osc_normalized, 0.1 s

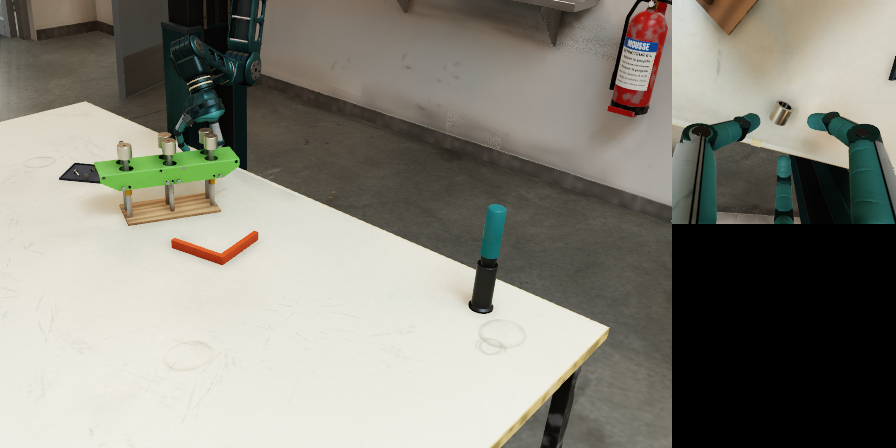R 199 -290 833, -14 6 -99, -99 8 14, 64, tips 0 -40 152, 35 20 152, -35 20 152. Base. Camera 1596 -1465 1572, -56 69 -46, 76 65 5

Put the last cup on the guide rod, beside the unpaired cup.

[-0.006, 0.001, 0.005, -0.143, 0.021, 0.093, 0.14, 0.000, 0.000, 0.000, 0.000, 0.000, 0.000, 0.000, 0.000, 0.000, 0.000, 0.000, 0.000]
